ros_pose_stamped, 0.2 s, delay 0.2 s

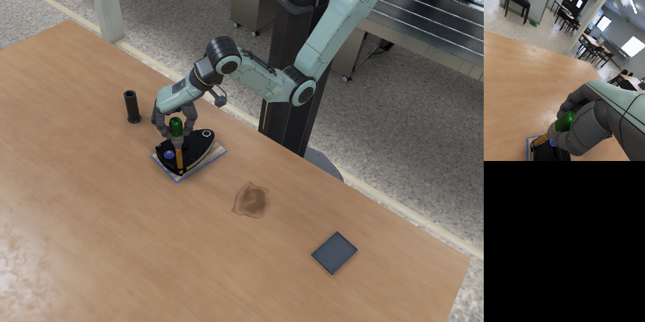R 93 -601 212, 1 0 -100, -42 -91 0, 25, tips 20 33 149, 31 77 150, 9 78 149, -14 52 68. Base. Camera 795 -870 998, -52 37 -77, 50 86 7
pose: {position: {x: 0.0935, y: -0.6010, z: 0.2116}, orientation: {x: -0.976, y: 0.216, z: -0.003, w: 0.001}}
gripper: {position: 0.0254}
thumb: {thumb_x: 0.0202, thumb_y: 0.0326, thumb_z: 0.1486}
index: {index_x: 0.0315, index_y: 0.0767, index_z: 0.1500}
middle: {middle_x: 0.0087, middle_y: 0.0777, middle_z: 0.1490}
ring: {ring_x: -0.0136, ring_y: 0.0522, ring_z: 0.0677}
base: {forward: 0.0000, left: 0.0000, turn_left: 0.000}

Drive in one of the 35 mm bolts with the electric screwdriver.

pose: {position: {x: 0.0932, y: -0.6007, z: 0.2060}, orientation: {x: -0.976, y: 0.216, z: -0.002, w: 0.002}}
gripper: {position: 0.0102}
thumb: {thumb_x: 0.0239, thumb_y: 0.0665, thumb_z: 0.1366}
index: {index_x: 0.0283, index_y: 0.0586, index_z: 0.1432}
middle: {middle_x: 0.0076, middle_y: 0.0625, middle_z: 0.1431}
ring: {ring_x: -0.0136, ring_y: 0.0516, ring_z: 0.0676}
